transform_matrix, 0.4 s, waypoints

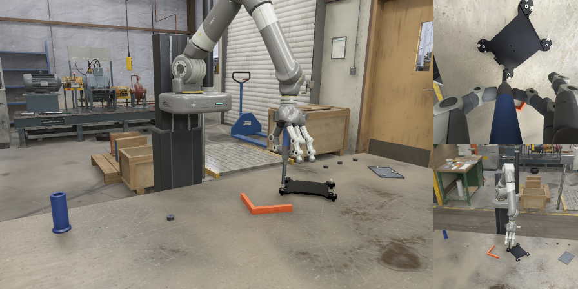R 530 161 143, 9 -8 -99, 100 3 9, 23, tips 0 -26 157, 30 95 177, 0 20 160, -30 95 176. Base. Camera 1361 -598 426, -85 48 -22, 49 87 0
matrix: -0.019 0.996 0.091 0.530 0.996 0.027 -0.082 0.161 -0.084 0.089 -0.992 0.143; gripper: 0.023; thumb: 0.000 -0.026 0.157; index: 0.030 0.095 0.177; middle: 0.000 0.020 0.160; ring: -0.030 0.095 0.176
base: 0.000 0.000 0.000

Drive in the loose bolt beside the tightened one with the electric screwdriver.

matrix: -0.019 0.996 0.091 0.530 0.996 0.027 -0.081 0.160 -0.083 0.089 -0.993 0.139; gripper: 0.008; thumb: 0.000 -0.011 0.150; middle: 0.000 -0.005 0.145
